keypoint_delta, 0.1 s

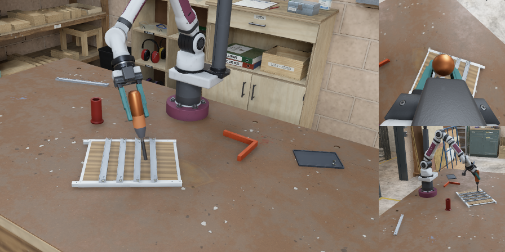R -118 509 1040, 33 76 -56, -92 12 -36, 37. Camera 690, 3 46 89, 100 -6 0

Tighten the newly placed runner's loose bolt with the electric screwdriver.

R506489537467517508537505529
